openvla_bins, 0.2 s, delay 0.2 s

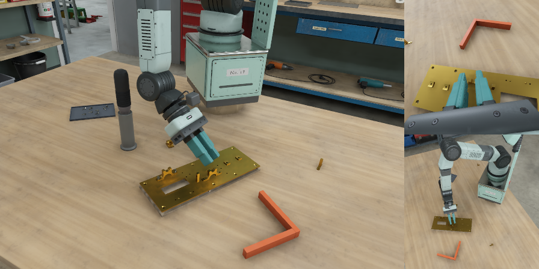R 19 56 731, 59 81 -2, -58 41 -70, 19. Camera 506, 4 -85 -53

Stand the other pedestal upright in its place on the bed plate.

129 128 127 134 78 122 50
